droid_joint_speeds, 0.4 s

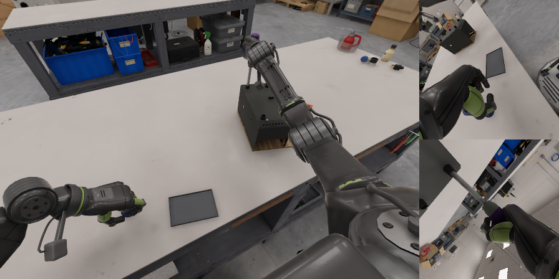R joints 58 35 -20 58 -1 -43 -61, 713 -572 299, 37 -92 -10, 89 38 -26, 0, tips 35 64 103, 20 39 66, 6 37 67, -9 32 64, -23 35 63. L joints 40 38 -49 116 74 -73 -27, 378 61 92, 0 -4 -100, -10 99 -4, 6, tips 17 -32 106, 18 -62 108, 6 -44 74, -10 -40 66, -21 -39 60. Torso joints 395. Base. Head -26 46. Camera 96 -37 605, 62 -31 -72, -44 -90 0

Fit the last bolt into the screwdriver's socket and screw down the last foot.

[-0.03, 0.01, 0.00, 0.03, 0.00, -0.01, 0.01, 1.00, 0.000, 0.000, 0.000, 0.000, 0.000, 0.000, 0.000, 0.000, 0.000, 0.000, 0.000, 0.000, 0.000, 0.000, 0.000, 0.00, 0.00, 0.00, -0.01, 0.00, 0.00, 0.00, 0.94, 0.000, 0.000, 0.000, 0.000, 0.000, 0.000, 0.000, 0.000, 0.000, 0.000, 0.000, 0.000, 0.000, 0.000, 0.000, 0.000, 0.000, 0.000, 0.000, 0.00, 0.00]
